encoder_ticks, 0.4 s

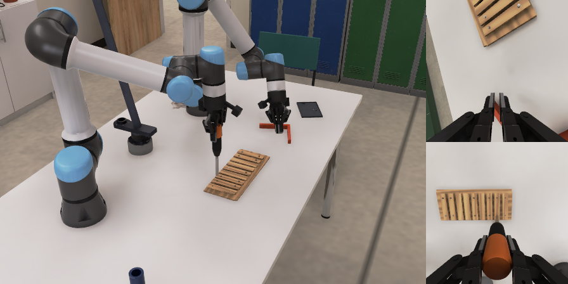R joints 30 -3 112 111 91 31, 390 -80 218, 3 0 -100, -2 -100 0, 32. L joints -16 2 142 154 65 51, 487 295 70, 26 -36 -90, -85 35 -39, 8. Camera 1014 -1300 1013, -40 76 -52, 89 45 -2
2387,2019,3324,3307,3080,2401,32,1869,2071,3669,3800,2788,2629,8

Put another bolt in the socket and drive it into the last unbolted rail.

2388,2019,3323,3305,3081,2402,15,1779,2082,3616,3730,2874,2414,9
